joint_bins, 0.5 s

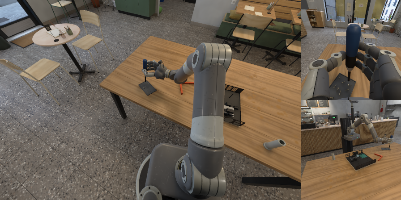R joints -7 49 3 99 85 78 -83, 695 352 177, 30 94 -17, 95 -30 2, 26, tips 0 -24 176, 30 24 177, 0 25 177, -30 24 178. Torso joints 690. Base. Head 12 56. Camera 10 172 788, 55 12 -83, 21 -98 0

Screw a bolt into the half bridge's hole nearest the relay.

131 132 129 130 126 132 121 17 128 128 128 128 128 128 128 128 128 128 128 128 128 128 128 128 128 128
